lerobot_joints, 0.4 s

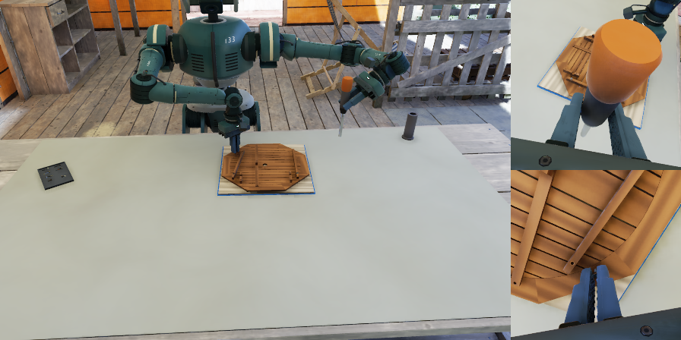R joints 83 3 -101 102 -99 80 -116, 324 66 38, 0 0 -100, 59 -81 0, 5. L joints 34 83 -21 77 -45 97 -81, 406 442 247, 13 -79 -60, -99 -17 1, 29. Torso joints 328. Base. Camera 1610 95 793, -83 3 -55, 5 100 -1
{"right_j1.pos": 83.1, "right_j2.pos": 3.3, "right_j3.pos": -101.4, "right_j4.pos": 102.0, "right_j5.pos": -99.0, "right_j6.pos": 79.9, "right_j7.pos": -115.7, "right_grip.pos": 5, "left_j1.pos": 34.3, "left_j2.pos": 82.6, "left_j3.pos": -21.2, "left_j4.pos": 77.3, "left_j5.pos": -45.3, "left_j6.pos": 97.5, "left_j7.pos": -80.6, "left_grip.pos": 27, "t1.pos": 327.8, "forward.pos": 0.0, "left.pos": 0.0, "turn_left.pos": 0.0}

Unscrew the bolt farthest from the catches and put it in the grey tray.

{"right_j1.pos": 83.5, "right_j2.pos": 3.4, "right_j3.pos": -101.8, "right_j4.pos": 102.1, "right_j5.pos": -98.7, "right_j6.pos": 79.5, "right_j7.pos": -123.0, "right_grip.pos": 0, "left_j1.pos": 34.3, "left_j2.pos": 82.6, "left_j3.pos": -21.2, "left_j4.pos": 77.4, "left_j5.pos": -45.2, "left_j6.pos": 97.5, "left_j7.pos": -80.5, "left_grip.pos": 0, "t1.pos": 327.9, "forward.pos": 0.0, "left.pos": 0.0, "turn_left.pos": 0.0}
